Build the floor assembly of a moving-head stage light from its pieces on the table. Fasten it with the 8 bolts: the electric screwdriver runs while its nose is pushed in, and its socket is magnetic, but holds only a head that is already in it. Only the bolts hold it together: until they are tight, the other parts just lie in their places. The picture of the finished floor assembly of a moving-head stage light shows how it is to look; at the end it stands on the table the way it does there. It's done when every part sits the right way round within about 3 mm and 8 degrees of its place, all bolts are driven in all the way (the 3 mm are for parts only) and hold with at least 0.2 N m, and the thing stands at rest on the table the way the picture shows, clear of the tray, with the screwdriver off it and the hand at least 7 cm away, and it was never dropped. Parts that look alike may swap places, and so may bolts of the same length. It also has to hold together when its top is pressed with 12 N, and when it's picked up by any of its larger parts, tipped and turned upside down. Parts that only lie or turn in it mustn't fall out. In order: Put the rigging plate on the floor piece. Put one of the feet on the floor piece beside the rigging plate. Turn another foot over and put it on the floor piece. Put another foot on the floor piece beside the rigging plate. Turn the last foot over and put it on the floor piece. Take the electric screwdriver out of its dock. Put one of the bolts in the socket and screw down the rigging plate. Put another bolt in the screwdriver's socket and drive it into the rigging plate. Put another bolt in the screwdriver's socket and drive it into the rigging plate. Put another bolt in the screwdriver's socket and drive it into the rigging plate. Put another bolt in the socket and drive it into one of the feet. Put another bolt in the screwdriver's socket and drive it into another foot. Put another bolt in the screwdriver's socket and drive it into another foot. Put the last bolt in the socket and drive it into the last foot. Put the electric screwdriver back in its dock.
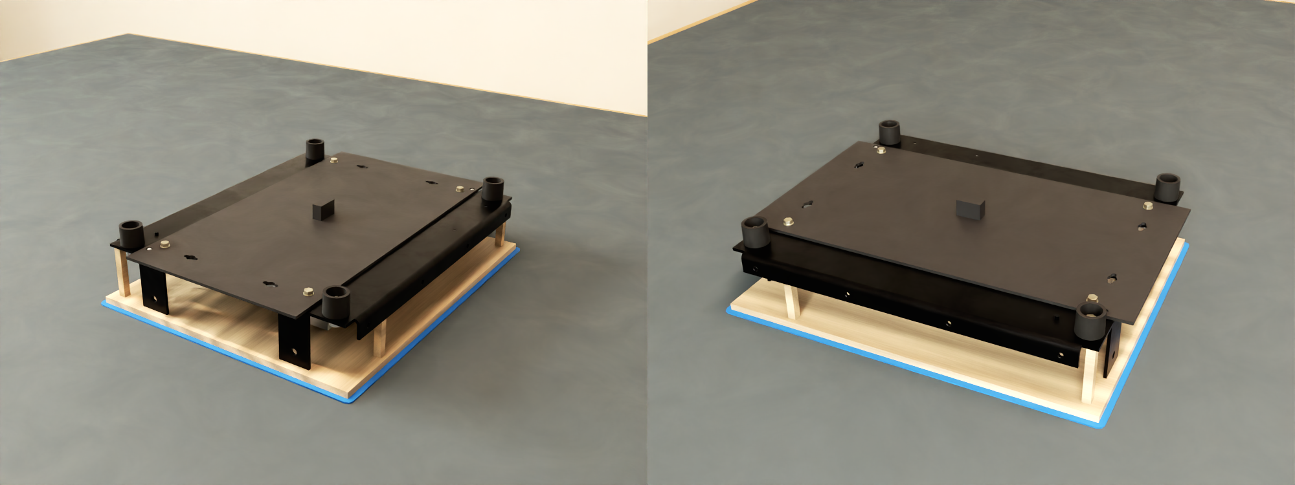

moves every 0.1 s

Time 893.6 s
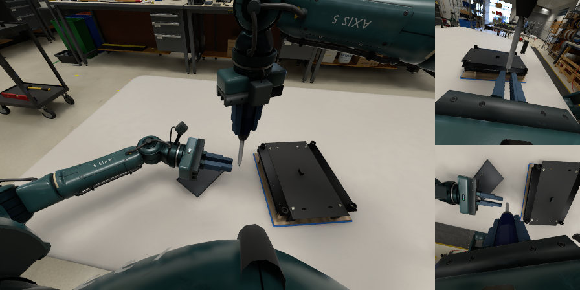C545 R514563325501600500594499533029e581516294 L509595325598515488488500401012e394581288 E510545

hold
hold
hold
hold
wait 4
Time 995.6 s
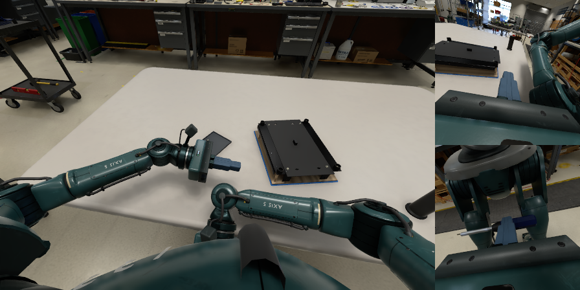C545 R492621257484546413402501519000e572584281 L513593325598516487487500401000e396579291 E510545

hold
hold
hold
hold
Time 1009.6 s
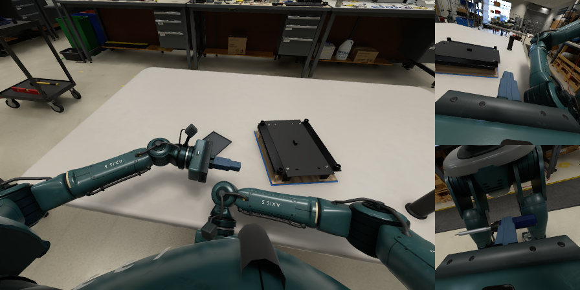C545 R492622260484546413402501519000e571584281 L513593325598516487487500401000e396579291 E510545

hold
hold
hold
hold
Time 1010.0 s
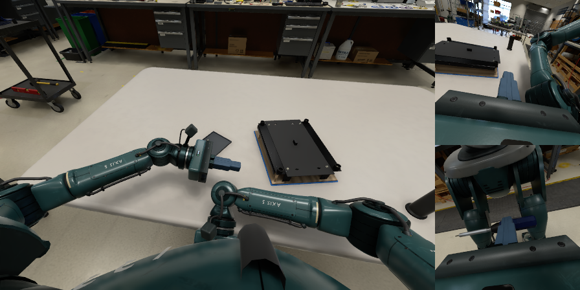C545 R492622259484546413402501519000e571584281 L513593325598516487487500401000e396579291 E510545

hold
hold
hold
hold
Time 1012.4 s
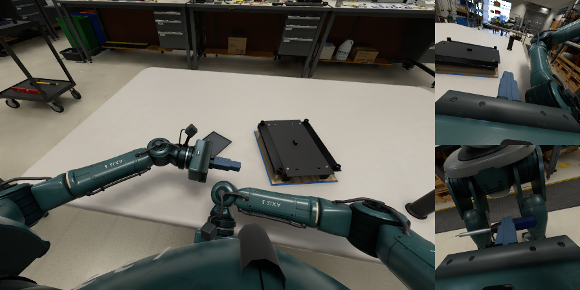C545 R492622259484546413402501519000e571584281 L513593325598516487487500401000e396579291 E510545

hold
hold
hold
hold
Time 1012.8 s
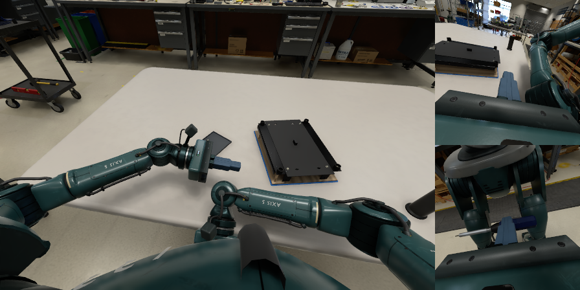C545 R492622259484546413402501519000e571584281 L513593325598516487487500401000e396579291 E510545

hold
hold
hold
hold
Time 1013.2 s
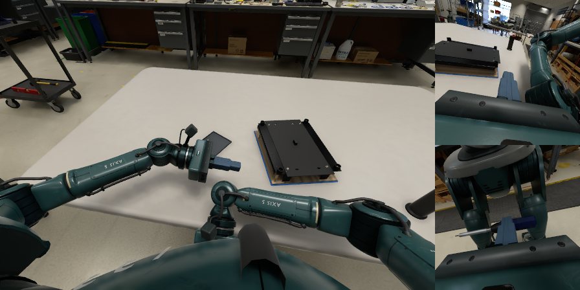C545 R492622259484546413402501519000e571584281 L513593325598516487487500401000e396579291 E510545

hold
hold
hold
hold
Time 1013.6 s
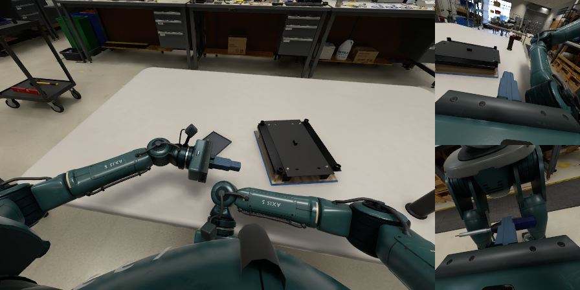C545 R492622259484546413402501519000e571584281 L513593325598516487487500401000e396579291 E510545

hold
hold
hold
hold
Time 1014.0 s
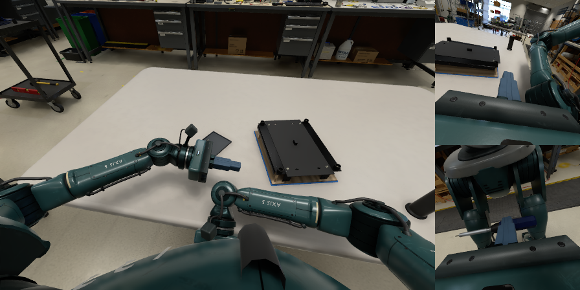C545 R492622259484546413402501519000e571584281 L513593325598516487487500401000e396579291 E510545

hold
hold
hold
hold
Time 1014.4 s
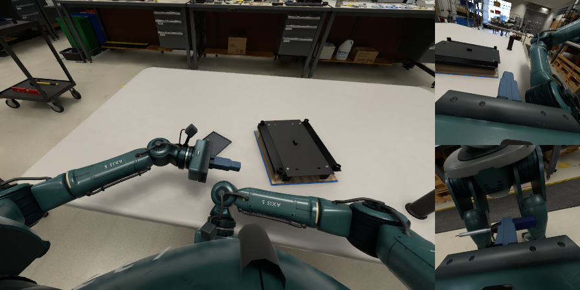C545 R492622259484546413402501519000e571584281 L513593325598516487487500401000e396579291 E510545

hold
hold
hold
hold
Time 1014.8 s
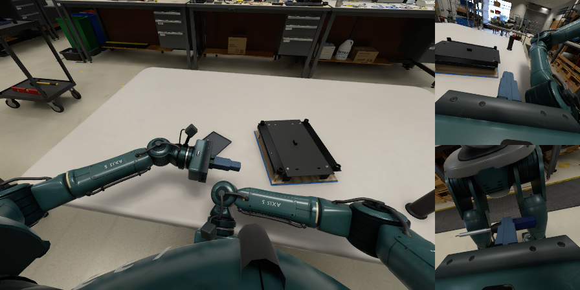C545 R492622259484546413402501519000e571584281 L513593325598516487487500401000e396579291 E510545

R500499501501501498537
R500498502503504493500
R500497503505507487500
R501496505506511483500
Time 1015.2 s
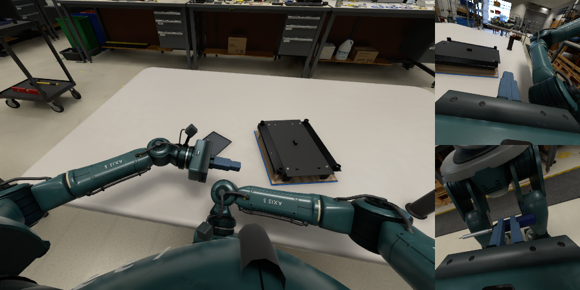C545 R492621260484552416404510525017e572582283 L513593325598516487487500401000e396579291 E510545

R501495506507514480500
R501495506508515479500
R501496506508515480500
R501495506507516481500
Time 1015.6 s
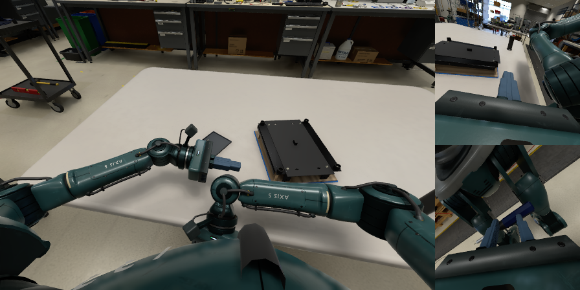C545 R492619263485566426419534547037e574575286 L513593325598516487487500401000e396579291 E510545

R501494505508517481500
R501494506508518482500
R502494506508519483500
R502495506508520484500
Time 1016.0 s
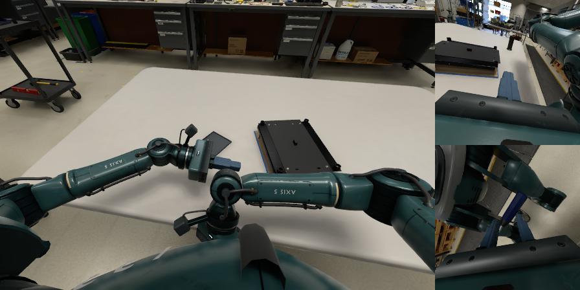C545 R493617266486578439447546571037e576568290 L513593325598516487487500401000e396579291 E510545

R502495505508520485500
R502494504508521486500
R504495503509521486500
R506498501509522487500
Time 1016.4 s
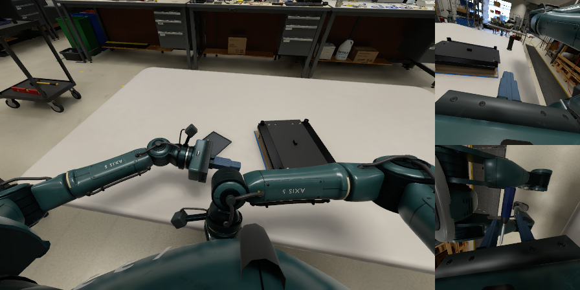C545 R495614268488588454483544588037e576562293 L513593325598516487487500401000e396579291 E510545

R505501498508522489500
R504503497507521490500
R502505495506517492500
R499508493504509496500
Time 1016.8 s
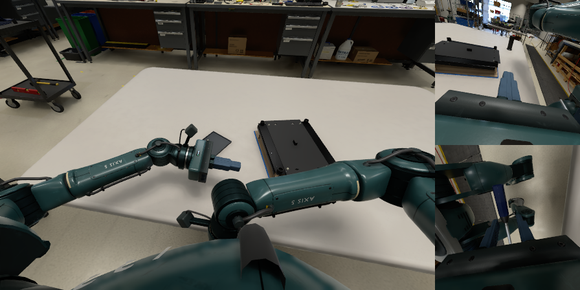C545 R497616267490594468517533593037e576560294 L513593325598516487487500401000e396579291 E510545

R498510491
R498511490
R498511490
R498511492
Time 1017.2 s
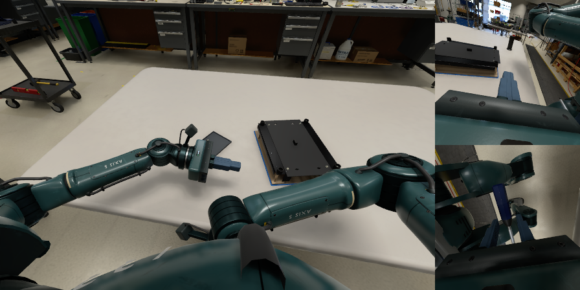C545 R496620262490595469519532593037e575563293 L513593325598516487487500401000e396579291 E510545

R499509494
R500505497
R500501499
hold
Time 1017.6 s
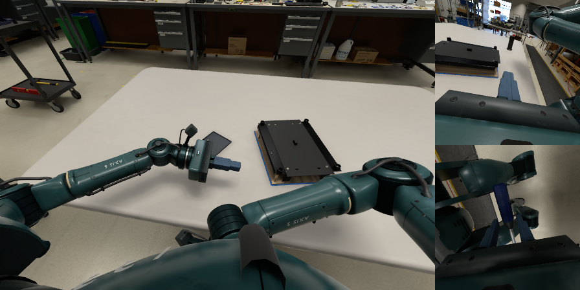C545 R495623261490595469519532593037e574565292 L513593325598516487487500401000e396579291 E510545

hold
hold
hold
hold
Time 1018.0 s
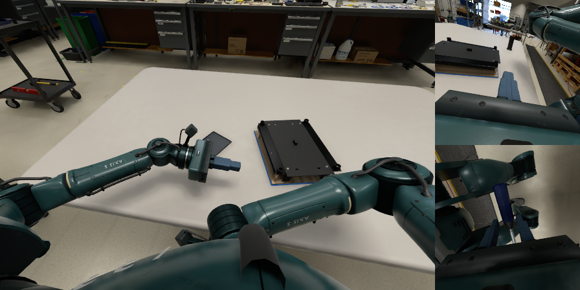C545 R495623261490595469519532593037e574565292 L513593325598516487487500401000e396579291 E510545

hold
hold
hold
hold
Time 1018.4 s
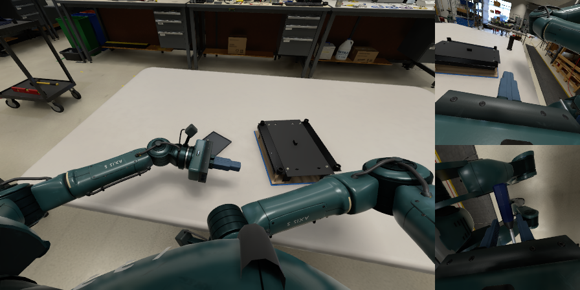C545 R495623261490595469519532593037e574565292 L513593325598516487487500401000e396579291 E510545

hold
hold
hold
hold
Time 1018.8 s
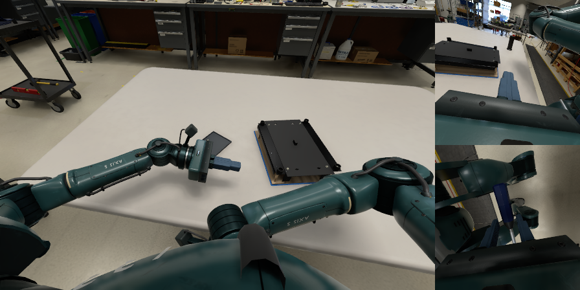C545 R495623261490595469519532593037e574565292 L513593325598516487487500401000e396579291 E510545

hold
hold
hold
hold
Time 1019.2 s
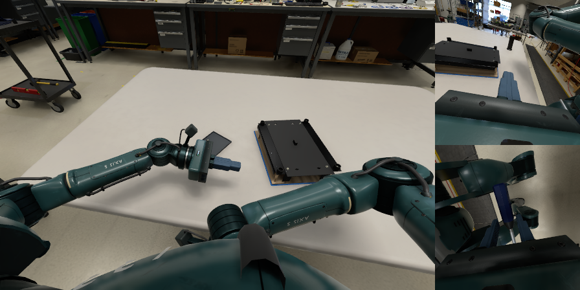C545 R495623261490595469519532593037e574565292 L513593325598516487487500401000e396579291 E510545

hold
hold
hold
hold
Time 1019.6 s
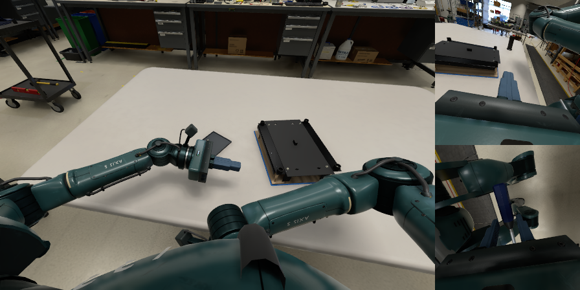C545 R495623261490595469519532593037e574565292 L513593325598516487487500401000e396579291 E510545

hold
hold
hold
hold
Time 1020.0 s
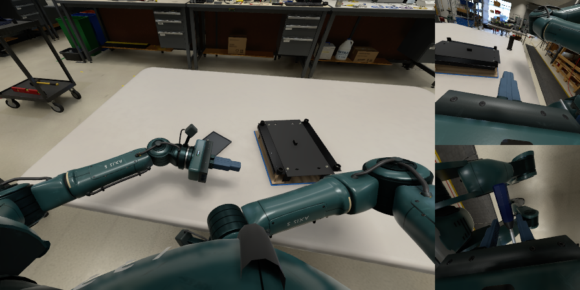C545 R495623261490595469519532593037e574565292 L513593325598516487487500401000e396579291 E510545

hold
hold
hold
hold
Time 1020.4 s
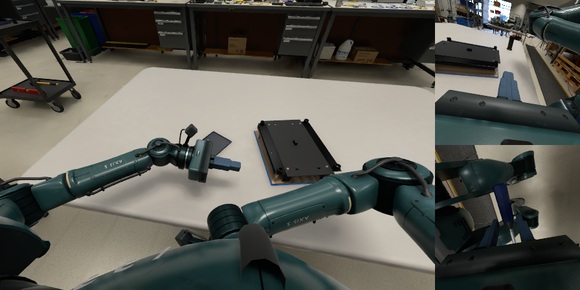C545 R495623261490595469519532593037e574565292 L513593325598516487487500401000e396579291 E510545

hold
hold
hold
hold
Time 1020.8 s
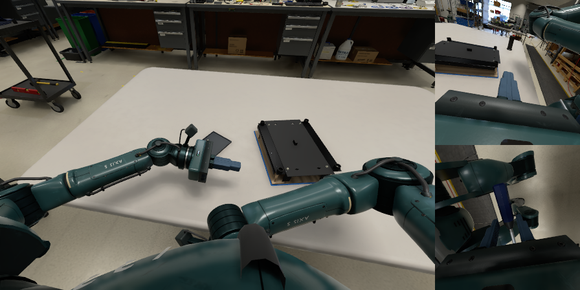C545 R495623261490595469519532593037e574565292 L513593325598516487487500401000e396579291 E510545

hold
hold
hold
hold
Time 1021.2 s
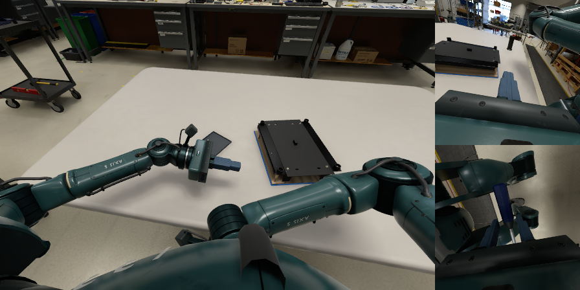C545 R495623261490595469519532593037e574565292 L513593325598516487487500401000e396579291 E510545

hold
hold
hold
hold
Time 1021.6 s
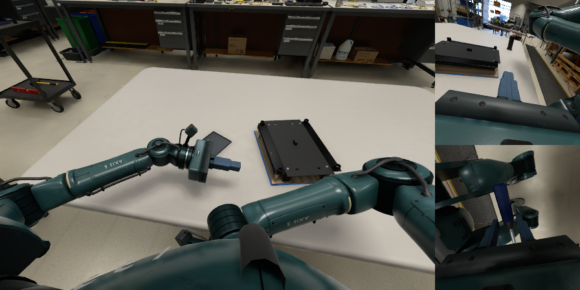C545 R495623261490595469519532593037e574565292 L513593325598516487487500401000e396579291 E510545

hold
hold
hold
hold
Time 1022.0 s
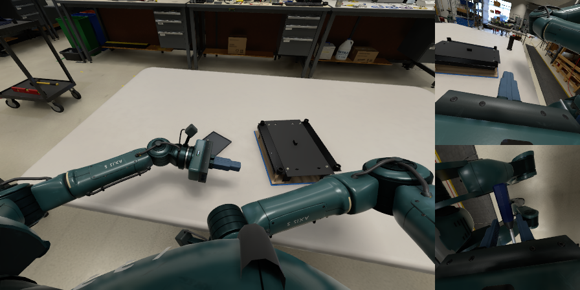C545 R495623261490595469519532593037e574565292 L513593325598516487487500401000e396579291 E510545

hold
hold
hold
hold
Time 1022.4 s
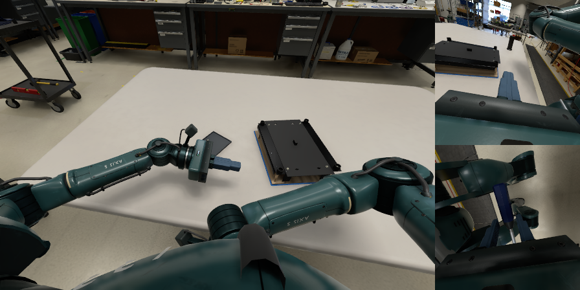C545 R495623261490595469519532593037e574565292 L513593325598516487487500401000e396579291 E510545

hold
hold
hold
hold
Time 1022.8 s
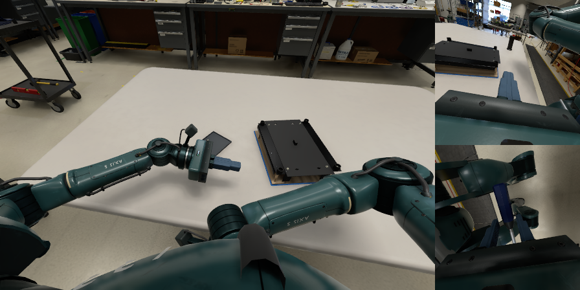C545 R495623261490595469519532593037e574565292 L513593325598516487487500401000e396579291 E510545

hold
hold
hold
hold
